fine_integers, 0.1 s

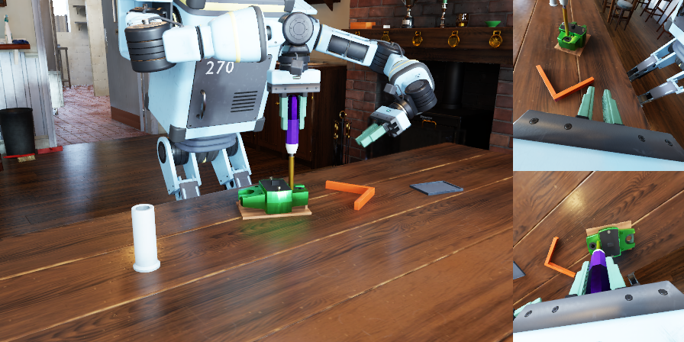R 504 -95 208, -1 0 -100, -36 -93 0, 28. L 451 196 122, -26 -78 -57, -95 32 0, 16. Base. Camera 1346 -773 405, -79 54 -28, 57 82 0
50446,-9533,20832,-30860,5762,102,2802,45146,19614,12197,13199,-18364,6993,1631,0,0,0

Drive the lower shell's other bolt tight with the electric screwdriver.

50417,-9541,20285,-30801,5842,136,46,45189,19604,12157,13212,-18340,6952,1631,-1,-22,-1
